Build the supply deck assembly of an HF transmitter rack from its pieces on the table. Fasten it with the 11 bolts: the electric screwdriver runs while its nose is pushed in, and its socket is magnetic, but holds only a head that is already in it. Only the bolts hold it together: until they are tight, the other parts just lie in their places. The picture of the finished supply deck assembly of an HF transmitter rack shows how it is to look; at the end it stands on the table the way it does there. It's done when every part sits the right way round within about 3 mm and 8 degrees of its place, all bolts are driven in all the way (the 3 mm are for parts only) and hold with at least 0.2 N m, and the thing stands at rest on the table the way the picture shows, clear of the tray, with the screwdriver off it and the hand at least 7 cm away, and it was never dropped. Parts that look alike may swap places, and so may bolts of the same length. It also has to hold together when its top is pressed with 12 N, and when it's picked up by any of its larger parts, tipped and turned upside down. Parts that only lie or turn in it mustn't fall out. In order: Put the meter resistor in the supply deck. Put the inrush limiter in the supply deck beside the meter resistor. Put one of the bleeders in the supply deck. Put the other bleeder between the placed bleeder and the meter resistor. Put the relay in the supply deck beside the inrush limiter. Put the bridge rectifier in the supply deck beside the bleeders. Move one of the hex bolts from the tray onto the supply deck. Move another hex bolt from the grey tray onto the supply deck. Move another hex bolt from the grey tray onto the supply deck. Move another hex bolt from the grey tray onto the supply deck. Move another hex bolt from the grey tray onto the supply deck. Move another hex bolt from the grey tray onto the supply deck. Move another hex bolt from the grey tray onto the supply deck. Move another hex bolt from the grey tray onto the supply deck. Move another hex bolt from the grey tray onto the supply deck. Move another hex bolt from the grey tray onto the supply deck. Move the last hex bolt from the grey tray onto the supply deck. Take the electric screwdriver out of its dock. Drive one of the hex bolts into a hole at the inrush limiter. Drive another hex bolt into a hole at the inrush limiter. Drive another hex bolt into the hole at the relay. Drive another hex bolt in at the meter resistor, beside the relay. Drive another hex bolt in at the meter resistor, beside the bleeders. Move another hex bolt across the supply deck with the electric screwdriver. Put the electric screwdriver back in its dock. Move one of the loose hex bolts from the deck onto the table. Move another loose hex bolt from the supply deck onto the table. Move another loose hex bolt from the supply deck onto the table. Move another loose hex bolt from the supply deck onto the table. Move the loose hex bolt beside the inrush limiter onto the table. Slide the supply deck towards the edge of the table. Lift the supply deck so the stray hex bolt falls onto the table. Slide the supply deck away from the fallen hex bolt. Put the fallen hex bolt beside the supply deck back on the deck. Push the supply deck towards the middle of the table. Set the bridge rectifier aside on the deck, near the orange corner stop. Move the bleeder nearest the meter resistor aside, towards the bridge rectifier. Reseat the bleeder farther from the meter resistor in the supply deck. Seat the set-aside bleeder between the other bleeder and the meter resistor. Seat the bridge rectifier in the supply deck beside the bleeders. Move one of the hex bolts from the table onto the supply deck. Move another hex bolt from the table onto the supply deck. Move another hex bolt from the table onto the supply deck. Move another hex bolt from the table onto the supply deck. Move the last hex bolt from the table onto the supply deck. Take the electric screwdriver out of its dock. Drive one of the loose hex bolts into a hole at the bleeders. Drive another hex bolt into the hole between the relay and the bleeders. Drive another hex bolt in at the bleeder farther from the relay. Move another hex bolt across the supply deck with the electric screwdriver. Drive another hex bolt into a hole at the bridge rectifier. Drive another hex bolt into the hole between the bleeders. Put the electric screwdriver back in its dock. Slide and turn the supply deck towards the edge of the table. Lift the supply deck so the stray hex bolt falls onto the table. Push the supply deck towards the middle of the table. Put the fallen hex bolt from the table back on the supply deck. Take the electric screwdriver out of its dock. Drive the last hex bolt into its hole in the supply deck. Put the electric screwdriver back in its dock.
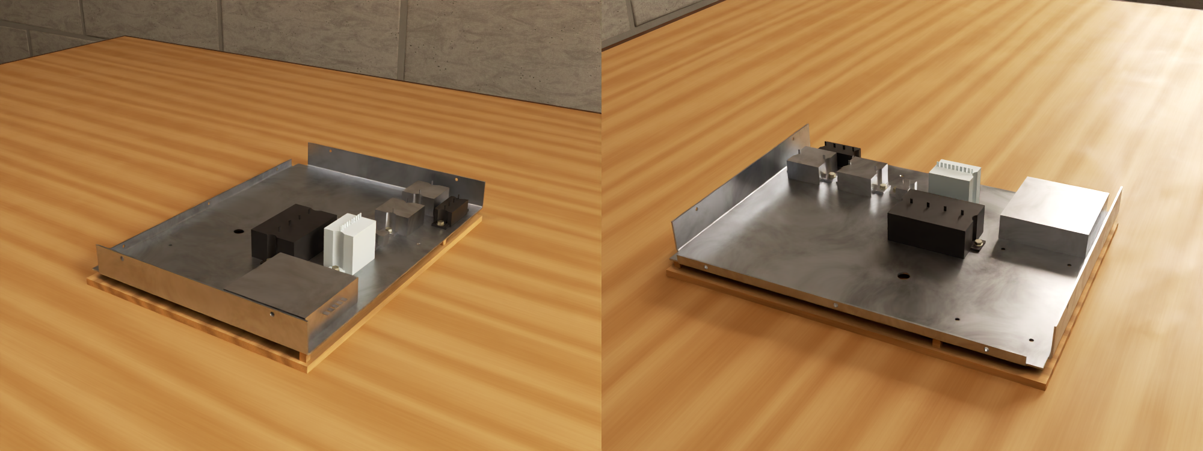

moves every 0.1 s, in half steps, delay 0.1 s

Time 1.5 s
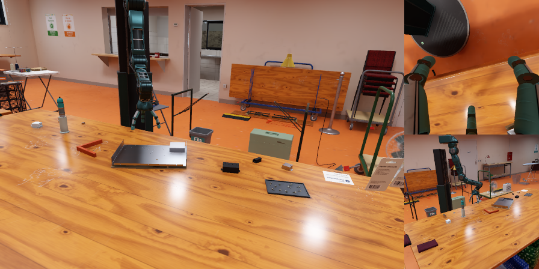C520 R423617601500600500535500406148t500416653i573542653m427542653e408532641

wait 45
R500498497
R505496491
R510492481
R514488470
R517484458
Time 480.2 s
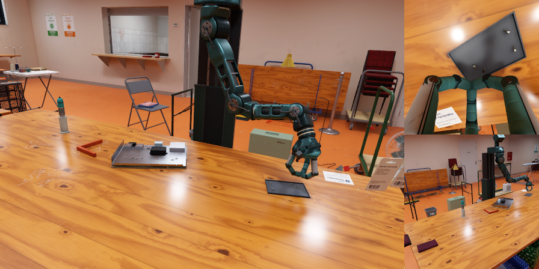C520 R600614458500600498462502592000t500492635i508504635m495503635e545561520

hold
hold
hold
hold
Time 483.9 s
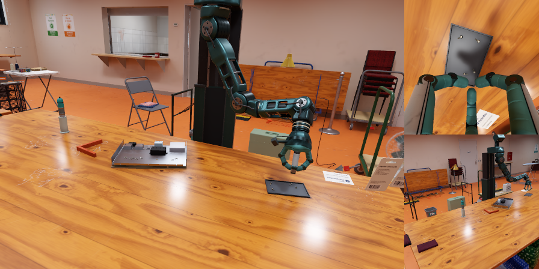C520 R592610459500600499537501593015t500484636i513508636m486508636e549559519

hold
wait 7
R498504501503502500500
R498508501
R500520500503506503500
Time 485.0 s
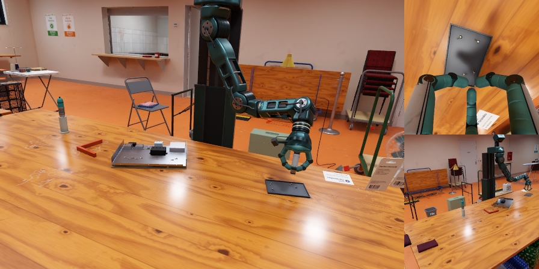C520 R592610460499600500538500593015t500484636i513508636m486508636e549559519

R499530498504508505500
R499538498505508503500
R497544497505508503500
R499542498505506503500
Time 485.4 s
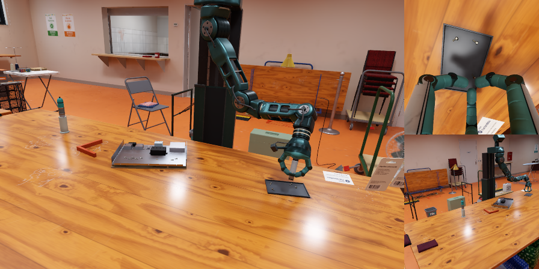C520 R591617459497600504542498591015t500484636i513508636m486508636e550558517

R500534500504504502500
R500526500
R500520500500502500500
R500514500
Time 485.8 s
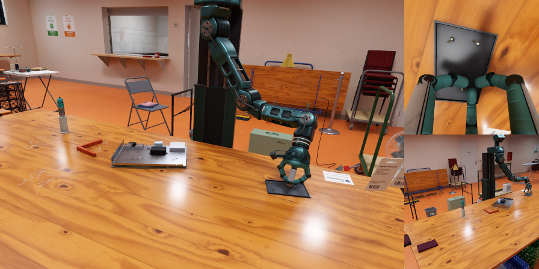C520 R591624459496600506545496589015t500484636i513508636m486508636e553555515

R501510502
R503506500
R503504500t500502500i499499500m501499500
Rt500505500i496498500m504498500
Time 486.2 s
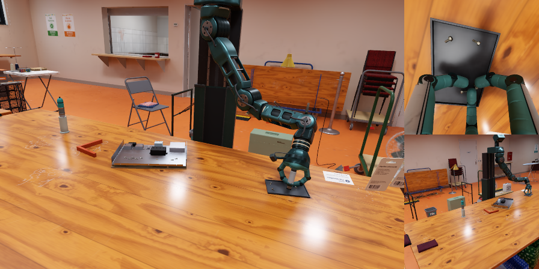C520 R591626459496600506545497589014t500485636i513508636m487508636e553555515

R501504502500498500500t500504501
Rt500504501i496498500m504498501
R498502501500496500500t500504501i496498500m503498501
Rt500504501i496498500m504498501
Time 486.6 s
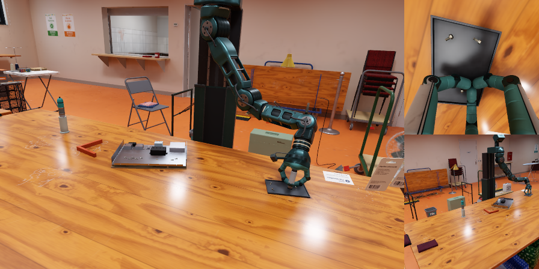C520 R592626459496600506544497590004t500490636i509505636m491505636e553555515

R498504501t500504500i496497500m504498500
R498506501501498502500t500500499i499499499m501500499
Rt500503498i496498497m504498497
Rt500503497i495497495m505497496
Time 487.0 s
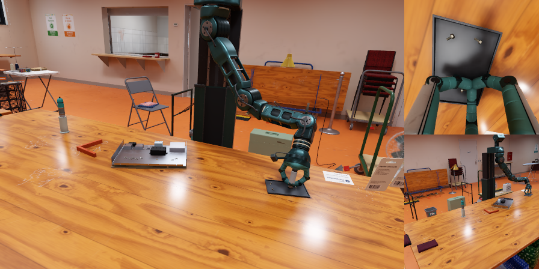C520 R592626459496600506542497590000t500492636i507504637m492504636e553555515

Ri495497496
hold
hold
hold
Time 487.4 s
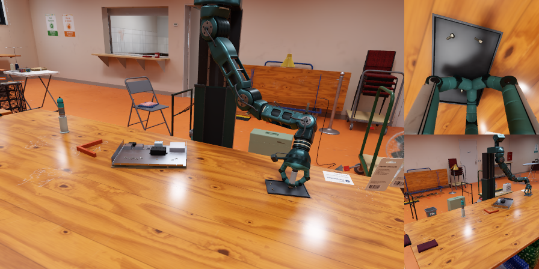C520 R592626459495600506542497591000t500493636i507504636m493504636e553555515

R496500501
R496496501
R497486500499500498500
R500472500
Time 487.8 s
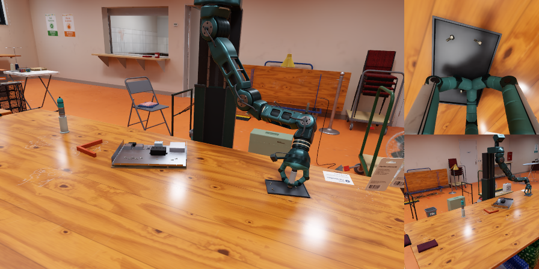C520 R592625459495600506542497591000t500493636i507504636m493504636e553555515

R498460501496502498500
R498452501495502497500
R498450501495500497500
R501452502495500497500
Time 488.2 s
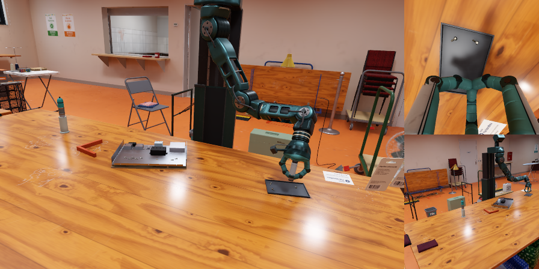C520 R591617459498600503543499590000t500493636i507504636m493504636e551557517

R501464502
R500478500499502498500
hold
hold
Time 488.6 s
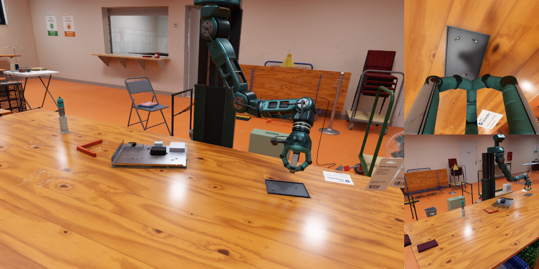C520 R592610459499600500544500590000t500493636i507504636m493504636e550558518

R500500500
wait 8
R491500502
R481500505500504500500
R465502511500510500500
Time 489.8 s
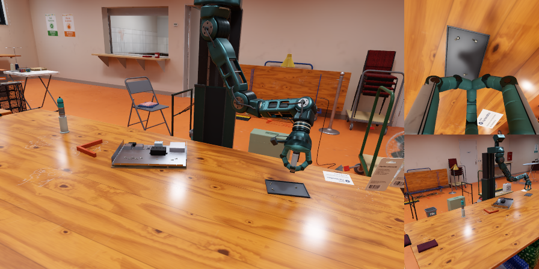C520 R591610460499600500544500590000t500493636i507504636m493504636e549559519

R449500519500514500500
R428502526500518500500
R412502532500522500500
R402500535500526500500
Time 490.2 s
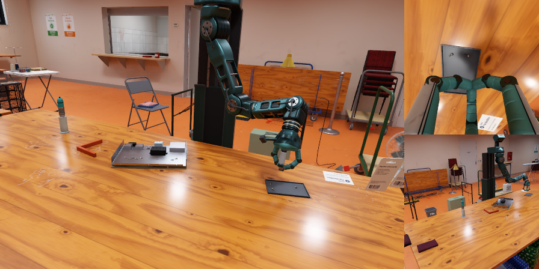C520 R581610463500600500552500585000t500493636i507504636m493504636e542563523

R397498536500526500500
R395496533501526502500
R395498533501526502500
R396496532501526502500
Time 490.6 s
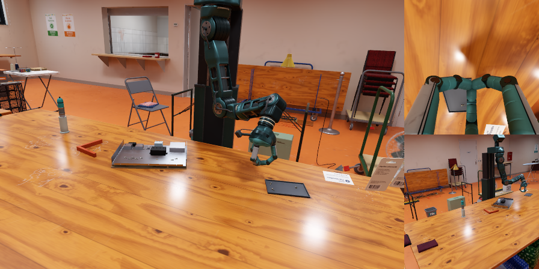C520 R559610471500600500567500574000t500493636i507504636m493504636e529569532

R398496530501526502500
R399496532500526503500
R398498533500526503500
R395498533501526502500
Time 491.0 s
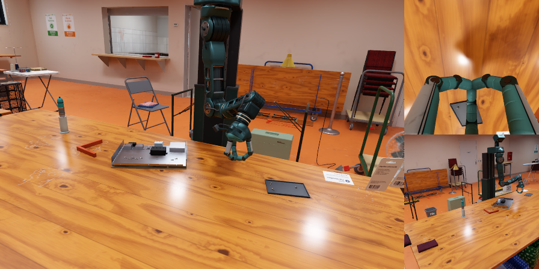C520 R538609477500600500580500560000t500493636i507504636m493504636e519572542

R394500529501526502500
R395500527501526502500
R396500532500526503500
R398500533500526503500
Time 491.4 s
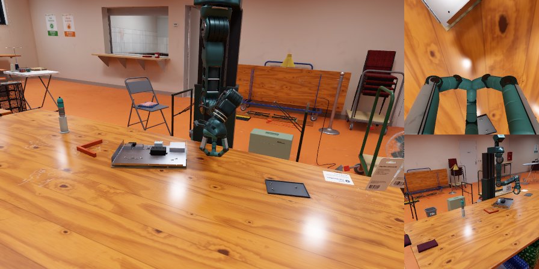C520 R515609484500600501590499543000t500493636i507504636m493504636e514572552

R396500532500526503500
R393502531500526503500
R393504531500524503500
R398506530501524502500
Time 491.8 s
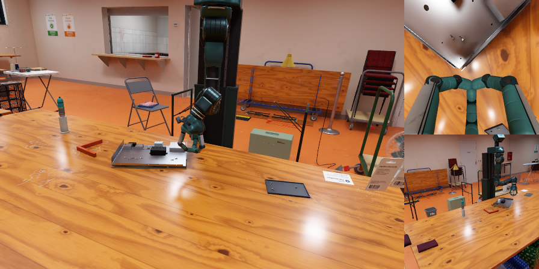C520 R494609491500600500597500525000t500493636i507504636m493504636e516571558

R404508528501524502500
R418512524500520503500
R439514520500514503500
R462516514500508503500
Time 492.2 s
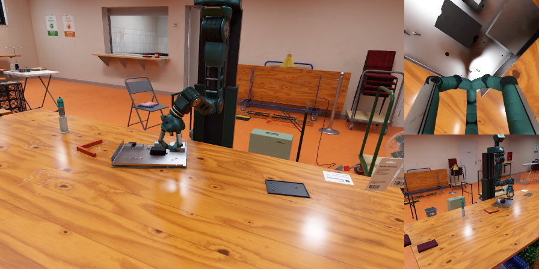C520 R474610498501600501600499509000t500493636i507504636m493504636e519571556

R482516507500504503500
R494510502
hold
hold
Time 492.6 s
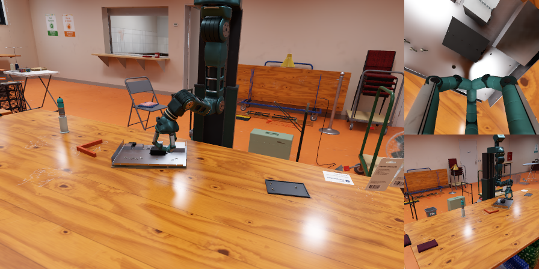C520 R469613500500600500600500505000t500493636i507504636m493504636e519571556

R499502498500500500500
hold
R500500500
hold
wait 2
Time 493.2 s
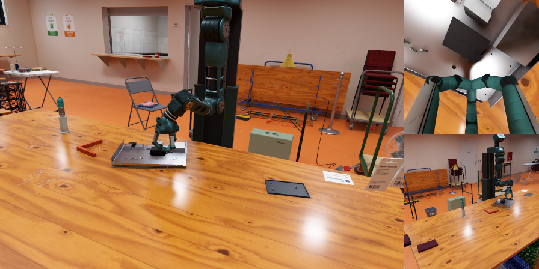C520 R469613500500600500600500505000t500493636i507504636m493504636e519571556

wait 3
R500506500
R500512500
R500522500
R500528497
R500532497
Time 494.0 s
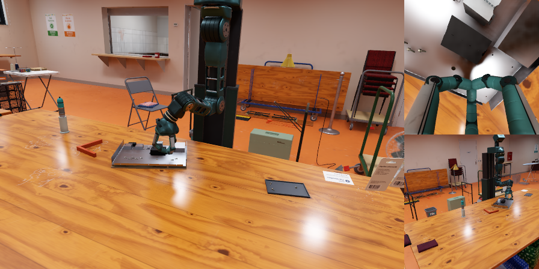C520 R469616500500600500600500505000t500493636i507504636m493504636e519571556

R502530499
R501522502
R501514502
R501508502
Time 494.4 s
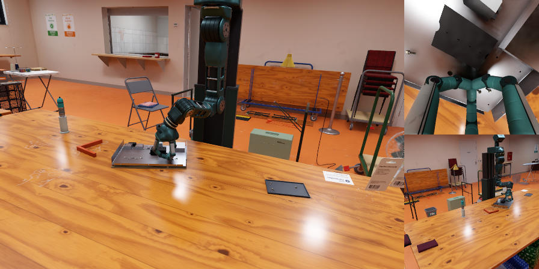C520 R469622499500600501600500505000t500493636i507504636m493504636e520571557

R500504500i496498497
Rt500500499i498499498m502499498
Rt500496500i503502499m497502499
Rt500492501i506504500m494504501
